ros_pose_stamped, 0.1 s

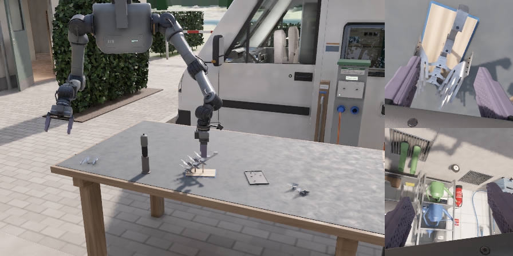R 493 -313 278, 68 -12 -72, 0 99 -17, 94. L 499 398 125, -1 -1 -100, 100 -7 -1, 70. Base. Camera 2205 169 820, -95 10 -31, 11 99 -1
right_pose: {position: {x: 0.4925, y: -0.3128, z: 0.2776}, orientation: {x: -0.031, y: 0.928, z: -0.078, w: 0.363}}
right_gripper: {position: 0.0940}
left_pose: {position: {x: 0.4986, y: 0.3979, z: 0.1249}, orientation: {x: 0.731, y: 0.682, z: -0.008, w: 0.001}}
left_gripper: {position: 0.0700}
base: {forward: 0.0000, left: 0.0000, turn_left: 0.000}

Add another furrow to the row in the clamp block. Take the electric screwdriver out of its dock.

right_pose: {position: {x: 0.4878, y: -0.2903, z: 0.2580}, orientation: {x: -0.151, y: 0.925, z: -0.104, w: 0.332}}
left_pose: {position: {x: 0.5155, y: 0.3955, z: 0.1340}, orientation: {x: 0.647, y: 0.763, z: -0.003, w: 0.001}}
base: {forward: -0.0001, left: 0.0000, turn_left: 0.000}
